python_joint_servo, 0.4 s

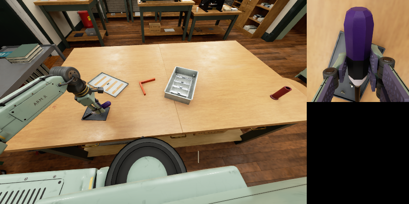R joints -95 104 92 113 -107 -79 -119, 590 254 826, 3 -10 -99, -98 -21 -1, 30. Torso joints 606. Base. Head -8 54. Camera 229 -10 1326, 58 -8 -81, -14 -99 0
arm.servo_j([-1.659, 1.818, 1.613, 1.980, -1.866, -1.378, -2.071])
arm.gripper.move(0.030)
torso.move(0.606)
base.move(0.000, 0.000, 0.000)
head.move(-0.138, 0.942)

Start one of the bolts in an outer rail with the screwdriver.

arm.servo_j([-1.661, 1.816, 1.616, 1.968, -1.870, -1.391, -2.056])
arm.gripper.move(0.000)
